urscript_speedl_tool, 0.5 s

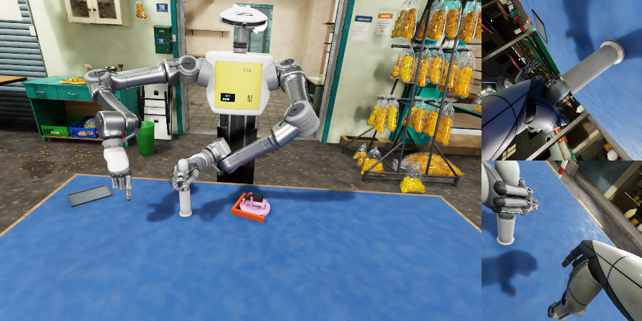R -379 505 798, -6 99 13, 46 14 -88, 54, tips 11 3 134, 16 99 136, 7 47 80, -11 43 71. L -176 475 768, -3 15 -99, 98 -18 -5, 0, tips 19 -52 133, 17 -66 134, 7 -40 78, -10 -36 72. Base. Camera 628, 2 43 90, 100 -5 0

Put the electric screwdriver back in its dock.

speedl(in_tool([0.000, 0.000, 0.000, 0.00, 0.00, 0.00]), a=5) # right
rq_move(123) # right
set_thumb([0.000, 0.000, 0.000]) # right
set_index([0.000, 0.000, 0.000]) # right
set_middle([0.000, 0.000, 0.000]) # right
set_ring([0.000, 0.000, 0.000]) # right
speedl(in_tool([0.012, -0.002, 0.002, 0.00, 0.00, 0.00]), a=5) # left
rq_move(254) # left
set_thumb([0.000, 0.000, 0.000]) # left
set_index([0.000, 0.000, 0.000]) # left
set_middle([0.000, 0.000, 0.000]) # left
set_ring([0.000, 0.000, 0.000]) # left
set_base([0.000, 0.000, 0.000])
